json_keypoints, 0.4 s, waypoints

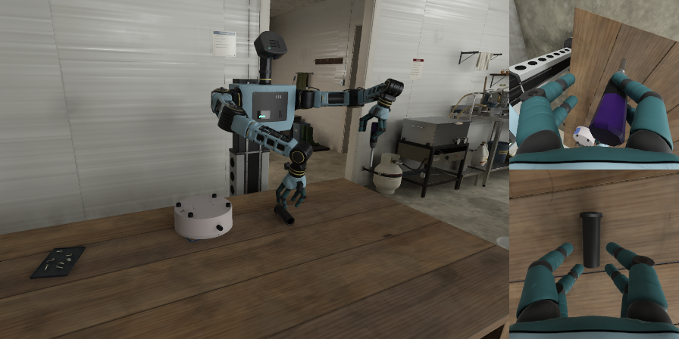R 515 -123 851, -30 4 -95, 13 99 0, 46, tips 19 -37 135, 19 25 135, -19 25 135, -19 -25 135. L 397 382 1069, -29 -18 -94, 92 24 -32, 49, tips 21 32 131, 19 -34 131, -19 -34 131, -19 40 131. Base. Camera 1413 -734 1320, -85 43 -30, 45 89 2
{"right": {"points": [550.3, -127.2, 965.9, 510.4, -155.1, 851.5, 518.8, -90.0, 851.5], "thumb": [18.5, -37.2, 134.7], "index": [18.6, 24.6, 134.6], "middle": [-18.6, 24.6, 134.8], "ring": [-18.6, -24.6, 134.8]}, "left": {"points": [431.4, 403.1, 1182.0, 428.7, 390.1, 1057.8, 365.2, 373.6, 1080.3], "thumb": [20.6, 31.9, 131.2], "index": [18.6, -33.7, 130.8], "middle": [-18.6, -33.6, 130.9], "ring": [-18.6, 40.0, 131.3]}, "base": [0.0, 0.0, 0.000]}

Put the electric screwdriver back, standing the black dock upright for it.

{"right": {"points": [548.2, -135.7, 899.7, 508.2, -169.9, 785.0, 518.1, -92.7, 785.0], "thumb": [18.5, -35.7, 130.9], "index": [18.6, 36.6, 130.4], "middle": [-18.6, 36.5, 130.6], "ring": [-18.6, -35.7, 130.6]}, "left": {"points": [431.1, 403.0, 1183.0, 429.9, 390.5, 1058.4, 363.9, 373.3, 1081.6], "thumb": [18.9, 33.5, 130.5], "index": [18.6, -33.5, 130.9], "middle": [-18.6, -33.5, 131.0], "ring": [-18.6, 33.8, 131.0]}, "base": [-0.1, 0.1, 0.000]}
